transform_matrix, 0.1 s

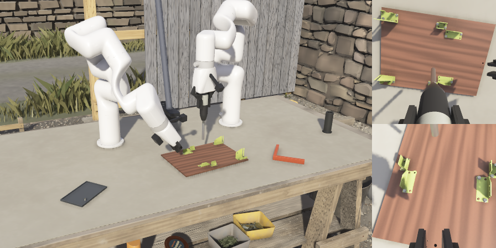R 409 -148 97, -24 55 -80, 96 24 -13, 16. L 373 -3 255, 0 -1 -100, 22 -98 1, 34. Camera 1772 -747 765, -84 40 -36, 43 91 1
right matrix: -0.116 0.963 -0.244 0.409 0.803 0.236 0.547 -0.148 0.584 -0.132 -0.801 0.097; gripper: 0.016
left matrix: 0.976 0.218 0.002 0.373 0.218 -0.976 -0.006 -0.003 0.000 0.006 -1.000 0.255; gripper: 0.034

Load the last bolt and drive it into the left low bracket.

right matrix: 0.027 0.980 -0.196 0.399 0.859 0.077 0.505 -0.184 0.510 -0.182 -0.840 0.099
left matrix: 0.992 0.124 0.001 0.395 0.124 -0.992 0.003 -0.017 0.001 -0.003 -1.000 0.266; gripper: 0.020
